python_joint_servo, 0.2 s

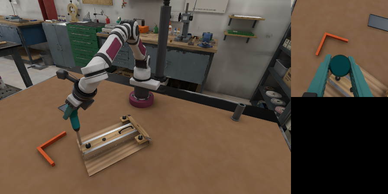R joints -8 42 68 -66 94 -100, 491 -76 231, 0 -60 -80, -100 0 1, 34. Camera 785 336 599, -78 -30 -55, -39 92 4
arm.servo_j([-0.143, 0.731, 1.191, -1.149, 1.643, -1.746])
arm.gripper.move(0.034)

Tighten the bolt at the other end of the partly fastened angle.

arm.servo_j([-0.216, 0.802, 1.127, -1.278, 1.760, -1.736])
arm.gripper.move(0.025)
